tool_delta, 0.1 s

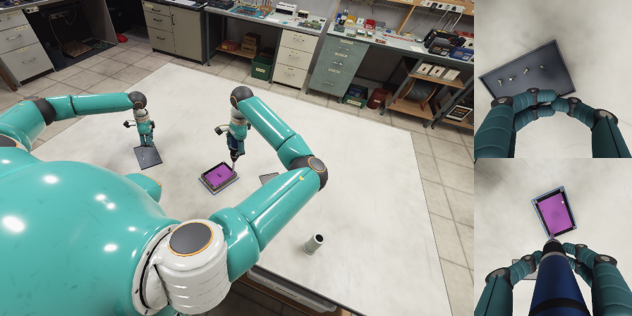R 41 592 568, -1 100 2, -38 -3 92, 27, tips 0 -23 144, 12 21 146, -12 21 146. L -351 734 716, 0 100 0, -6 0 100, 0, tips 0 6 128, 12 -4 130, -12 -4 130. Base. Camera 1530, 6 74 66, 100 -8 0

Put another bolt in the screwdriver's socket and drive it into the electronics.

R499501499500500500485t500531485i500475490m500476491 L499498488500498496500t500498499i500502499m500501499 B500500500
